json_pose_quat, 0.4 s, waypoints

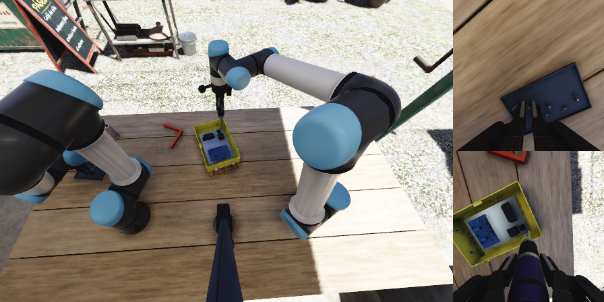R 524 -13 224, 0 0 -100, 99 -15 0, 44. L 287 668 48, 0 0 -100, 57 82 0, 7. Camera -94 -4 847, 50 -3 -87, -6 -100 0
{"right": {"position": [0.524, -0.013, 0.224], "rotation": [0.000, -0.759, -0.652, 0.000], "gripper": 0.044}, "left": {"position": [0.287, 0.668, 0.048], "rotation": [0.002, 0.300, 0.954, 0.000], "gripper": 0.007}}

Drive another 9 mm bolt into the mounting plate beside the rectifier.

{"right": {"position": [0.523, -0.013, 0.219], "rotation": [-0.002, -0.759, -0.651, 0.000], "gripper": 0.035}, "left": {"gripper": 0.009}}
